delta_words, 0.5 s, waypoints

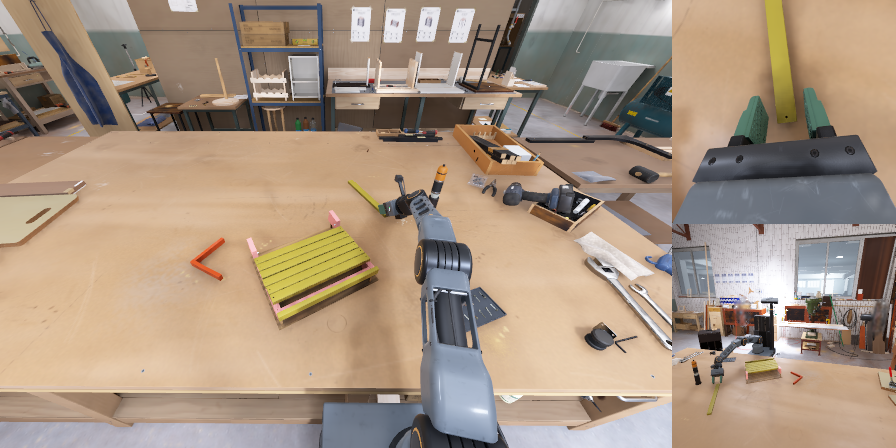R 207 581 792, -36 61 71, 89 0 45, 46. Base. Camera 1383, 0 65 76, 100 0 0

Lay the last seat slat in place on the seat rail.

R left 6 down 18 away 8 cw 1 B500500500
